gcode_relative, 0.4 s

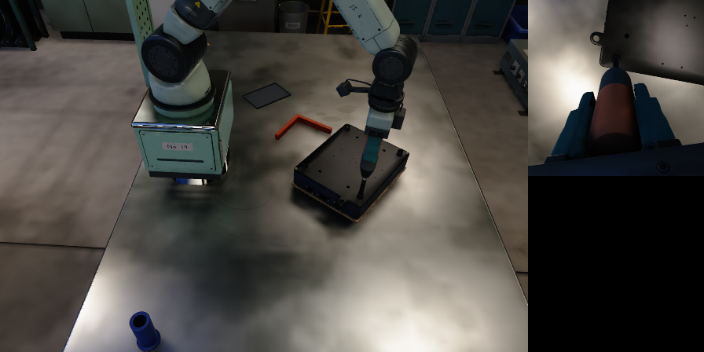R 456 -167 224, -1 0 -100, 26 96 0, 37. Camera 266 -872 831, -5 70 -71, 100 7 -1

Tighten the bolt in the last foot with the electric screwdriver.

G91 G1 X0.1 Y0.0 Z-0.7 A0.0 B0.0 C0.0 S0.0
